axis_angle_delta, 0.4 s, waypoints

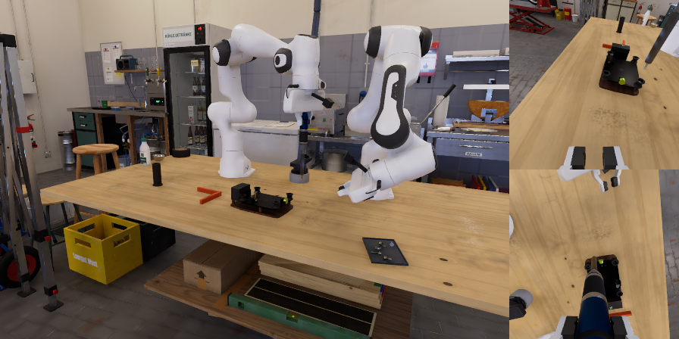R 419 158 1109, 0 1 -100, 96 -26 0, 30. L 500 326 904, 7 -87 -48, -98 -14 11, 16. Camera 1516 540 1229, -86 -45 -25, -47 88 0

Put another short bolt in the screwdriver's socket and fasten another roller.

right position: -4.1 -5.8 -4.2; rotation: -0.88 0.48 -0.03 0.4; gripper: 0.0
left position: 5.1 7.0 -3.4; rotation: 0.93 0.29 0.20 26.6; gripper: 0.9
